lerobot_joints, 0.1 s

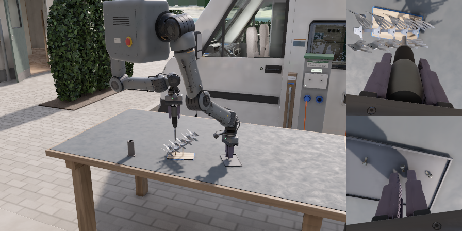R joints 9 7 -9 57 -19 -63 40, 426 -242 26, -1 0 -100, 28 96 0, 11. L joints 6 17 -73 115 45 -104 71, 231 3 250, 2 -1 -100, -66 75 -2, 37. Torso joints 665. Base. Camera -932 -1284 820, 63 71 -31, 74 -67 -1
{"right_j1.pos": 8.6, "right_j2.pos": 6.9, "right_j3.pos": -8.5, "right_j4.pos": 56.8, "right_j5.pos": -18.6, "right_j6.pos": -63.3, "right_j7.pos": 40.3, "right_grip.pos": 12, "left_j1.pos": 6.0, "left_j2.pos": 16.7, "left_j3.pos": -73.4, "left_j4.pos": 115.0, "left_j5.pos": 45.1, "left_j6.pos": -103.6, "left_j7.pos": 71.3, "left_grip.pos": 39, "t1.pos": 665.0, "forward.pos": 0.0, "left.pos": 0.0, "turn_left.pos": 0.0}

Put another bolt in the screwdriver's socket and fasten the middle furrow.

{"right_j1.pos": 8.6, "right_j2.pos": 6.9, "right_j3.pos": -8.5, "right_j4.pos": 56.7, "right_j5.pos": -18.6, "right_j6.pos": -63.3, "right_j7.pos": 40.3, "right_grip.pos": 12, "left_j1.pos": 3.7, "left_j2.pos": 15.4, "left_j3.pos": -71.3, "left_j4.pos": 111.8, "left_j5.pos": 44.4, "left_j6.pos": -101.6, "left_j7.pos": 67.1, "left_grip.pos": 0, "t1.pos": 665.1, "forward.pos": 0.0, "left.pos": -0.1, "turn_left.pos": 0.0}
